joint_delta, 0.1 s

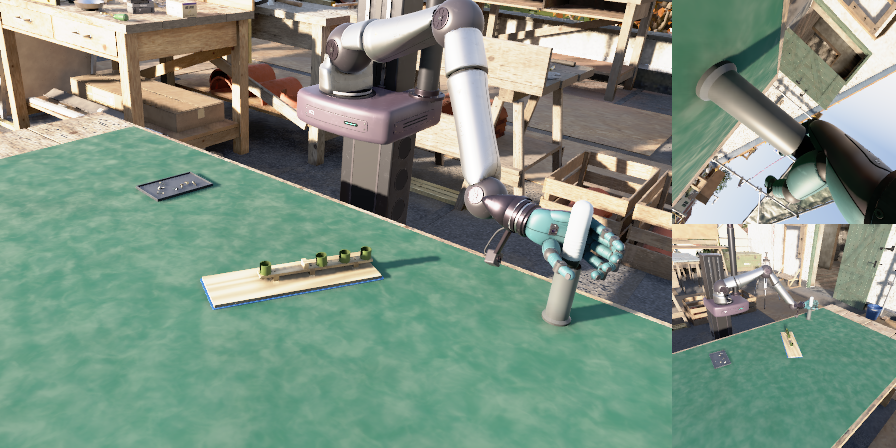R joints -74 72 -17 70 -11 -51 -69, 383 722 129, 76 65 -2, -65 76 -6, 35, tips 21 17 124, 22 61 116, 4 72 120, -12 80 120, -27 87 110. Torso joints 655. Base. Camera 1290 919 604, -71 -54 -44, -62 78 5

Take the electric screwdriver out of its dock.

R500500500500500500500465t513542483i499479450m501468449r502456447l506447464 B500500500
